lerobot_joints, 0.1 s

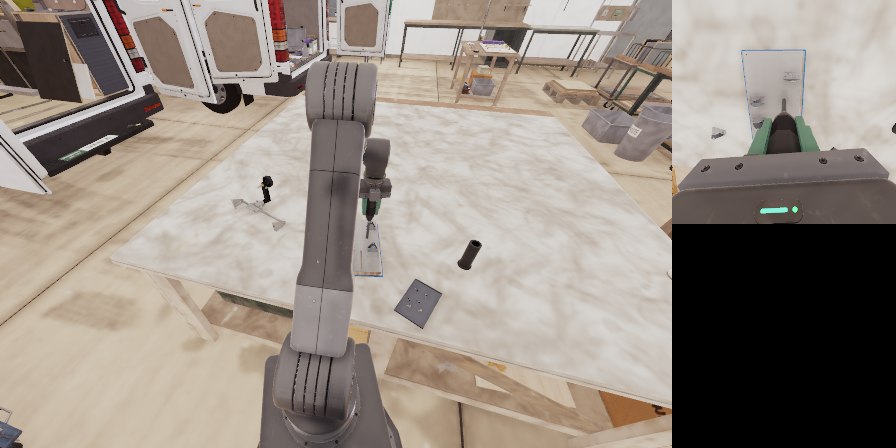R joints 17 45 75 0 59 169, 575 -220 162, 1 0 -100, -9 -100 0, 32. Torso joints 449. Base. Camera -85 -12 736, 72 -10 -68, -13 -99 0
{"j1.pos": 16.5, "j2.pos": 44.6, "j3.pos": 75.4, "j4.pos": 0.4, "j5.pos": 59.5, "j6.pos": 168.7, "grip.pos": 29, "t1.pos": 448.5, "forward.pos": 0.0, "left.pos": 0.0, "turn_left.pos": 0.0}

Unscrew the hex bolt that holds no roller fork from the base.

{"j1.pos": 16.6, "j2.pos": 44.5, "j3.pos": 75.3, "j4.pos": 0.4, "j5.pos": 59.7, "j6.pos": 168.7, "grip.pos": 0, "t1.pos": 448.6, "forward.pos": 0.1, "left.pos": 0.2, "turn_left.pos": 0.0}
